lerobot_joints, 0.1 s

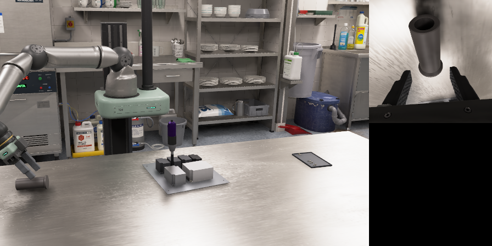R joints 74 81 50 63 -22 72 -116, 485 -379 67, 12 58 -81, -98 21 0, 58. Torso joints 583. Base. Camera 1755 -285 595, -90 31 -29, 32 95 2
{"j1.pos": 74.1, "j2.pos": 80.9, "j3.pos": 50.0, "j4.pos": 63.3, "j5.pos": -22.5, "j6.pos": 72.1, "j7.pos": -116.0, "grip.pos": 53, "t1.pos": 582.8, "forward.pos": 0.0, "left.pos": 0.0, "turn_left.pos": 0.0}

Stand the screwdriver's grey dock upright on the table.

{"j1.pos": 73.2, "j2.pos": 84.2, "j3.pos": 50.1, "j4.pos": 59.5, "j5.pos": -21.8, "j6.pos": 74.3, "j7.pos": -118.1, "grip.pos": 53, "t1.pos": 582.9, "forward.pos": 0.0, "left.pos": 0.1, "turn_left.pos": 0.0}
